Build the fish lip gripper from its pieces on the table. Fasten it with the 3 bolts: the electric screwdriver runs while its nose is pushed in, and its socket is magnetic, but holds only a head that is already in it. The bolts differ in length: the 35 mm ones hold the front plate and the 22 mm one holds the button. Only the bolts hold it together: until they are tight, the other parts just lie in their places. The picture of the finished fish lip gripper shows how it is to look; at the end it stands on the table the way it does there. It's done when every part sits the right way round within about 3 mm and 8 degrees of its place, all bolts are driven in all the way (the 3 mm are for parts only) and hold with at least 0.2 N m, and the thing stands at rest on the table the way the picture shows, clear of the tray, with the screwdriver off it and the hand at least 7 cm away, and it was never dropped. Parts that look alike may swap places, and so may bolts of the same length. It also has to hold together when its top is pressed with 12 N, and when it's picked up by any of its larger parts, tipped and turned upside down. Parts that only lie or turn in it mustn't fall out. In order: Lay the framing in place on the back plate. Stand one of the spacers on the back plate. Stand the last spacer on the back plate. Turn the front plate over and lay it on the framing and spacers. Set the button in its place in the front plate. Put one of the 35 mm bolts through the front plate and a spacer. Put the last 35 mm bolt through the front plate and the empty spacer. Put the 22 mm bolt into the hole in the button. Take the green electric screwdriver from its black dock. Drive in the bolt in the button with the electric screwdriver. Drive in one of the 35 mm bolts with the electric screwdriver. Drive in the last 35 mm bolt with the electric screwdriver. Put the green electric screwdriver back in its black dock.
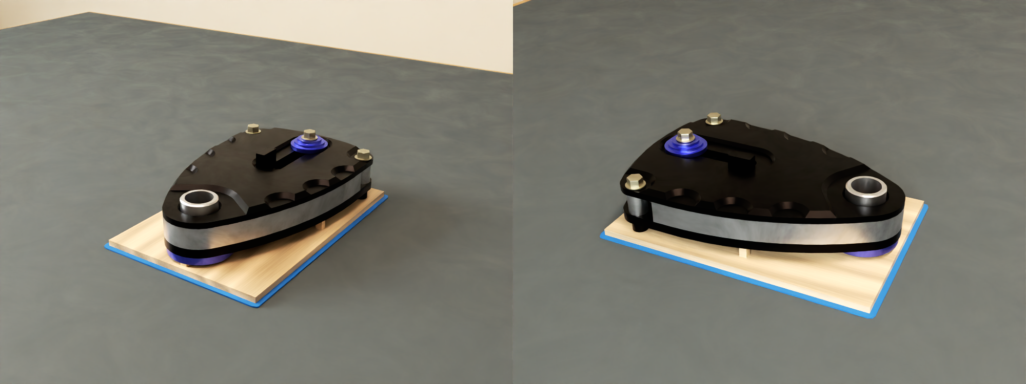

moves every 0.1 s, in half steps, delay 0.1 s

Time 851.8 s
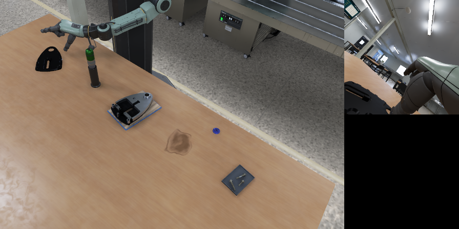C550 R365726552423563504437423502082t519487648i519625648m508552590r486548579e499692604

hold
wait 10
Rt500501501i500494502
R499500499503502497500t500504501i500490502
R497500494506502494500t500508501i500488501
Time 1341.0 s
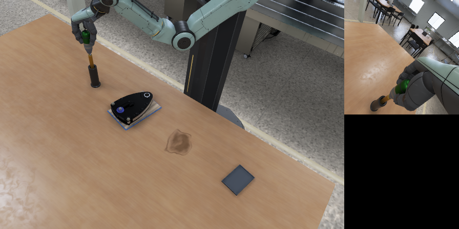C550 R425685499501600504409499542026t519532649i530576650m508578649r486552568e526674503

R503560500
R503556500
R501548499
R500538500
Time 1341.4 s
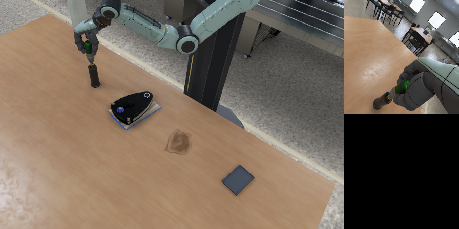C550 R425700499501600504409499542026t519532649i530576650m508578649r486552568e532680504

R501528501
R501516501i498482494
R500510500
R500506500
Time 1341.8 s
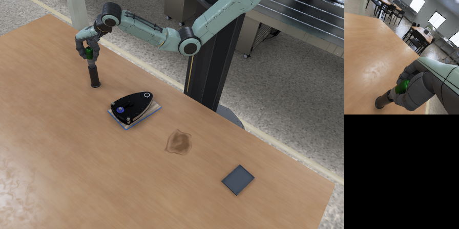C550 R425706499500600504409499542026t519532649i531576650m508578649r486552568e533682504

R500504500
hold
Rt505535488
hold
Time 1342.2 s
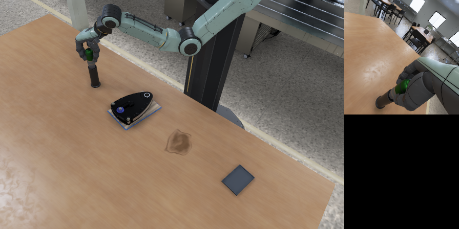C550 R425707499501600504409499542026t519532649i531576650m508578649r486552568e533682504

hold
Rt504533489m499485494
R500500500t502516496i498492498m500493498
Rt500499500i500500501m501500500
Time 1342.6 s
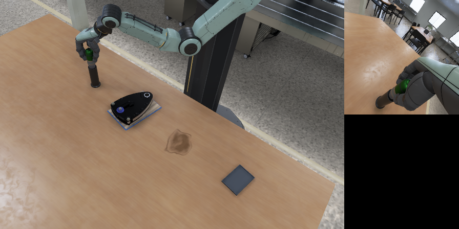C550 R425707499501600504409499542026t520532649i531576650m508578649r486552568e533682504

Ri500501500m500501500
hold
Rt500500499i500501499m500501499
Rt500499500m500501500
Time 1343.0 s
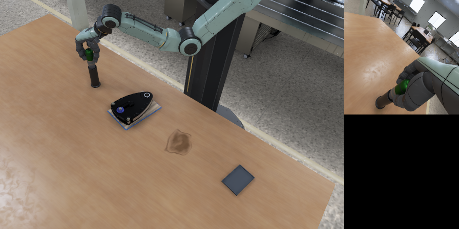C550 R425707499500600504409499542031t520530649i531579650m508580649r486552568e533682504

Rt500496500i500506500m500505500r500499501
Rt500493500i500510500m500509500r500498505
Rt500493500i500510500m500510500r500497508
Rt500496500m500505501r500497508
Rt500499500i500502500r500499506
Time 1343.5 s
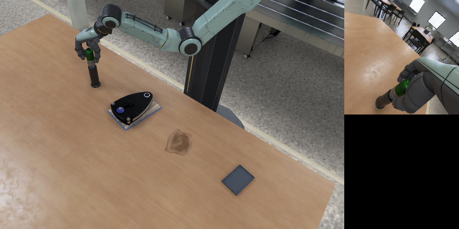C550 R425707499500600504409499542046t519523649i531588650m508589649r486550573e533682504

Rm500499500
R501498501r500500502
R500494500
R501488499
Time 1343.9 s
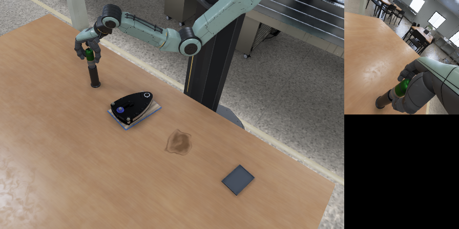C550 R425707499500600504409499542049t519522649i531590650m508590650r486548579e533682504

R501478499
R500464500
R500448500
R500438500
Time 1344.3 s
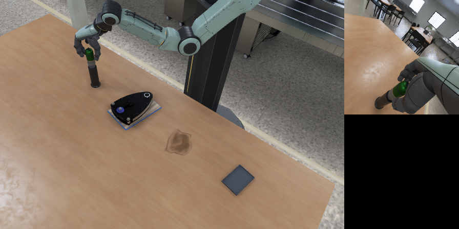C550 R425700499500600504409499542049t519522649i531590650m508590650r486548579e531680504

R500432500
R500436500
R500448500
R500462500
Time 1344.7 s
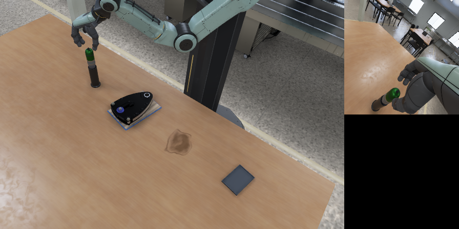C550 R425687499500600504409499542049t519522649i531590650m508590650r486548579e526675503

R501474501
R500486500
R500494500
hold
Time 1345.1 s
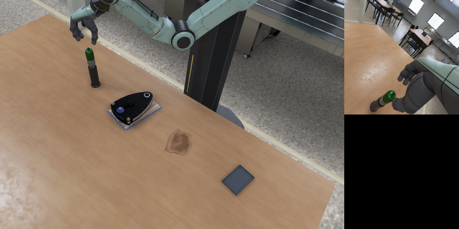C550 R425682499500600503409499542049t519522649i531590650m508590650r486548579e525673502

hold
hold
hold
hold
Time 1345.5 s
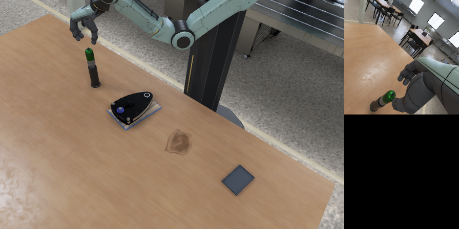C550 R425682499500600504409499542049t519522649i531590650m508590650r486548579e525673502

hold
hold
hold
hold
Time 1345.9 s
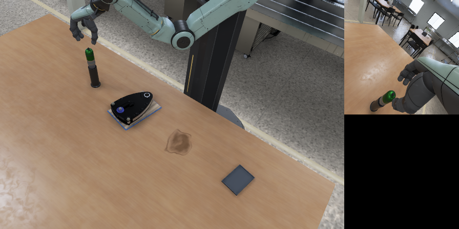C550 R425682499500600504409499542049t519522649i531590650m508590650r486548579e525673502

done
